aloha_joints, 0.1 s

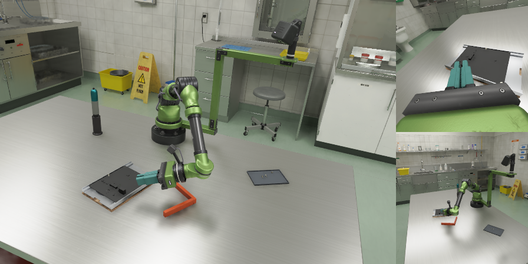R joints -39 59 1 78 -102 110 -76, 468 135 84, 35 -89 -29, -93 -37 1, 6. Camera 1200 601 703, -84 -31 -44, -38 92 7
[-0.686, 1.022, 0.021, 1.363, -1.774, 1.922, -1.329, 0.07]

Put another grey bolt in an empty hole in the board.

[-0.677, 1.110, -0.022, 1.266, -1.769, 1.959, -1.357, 0.05]
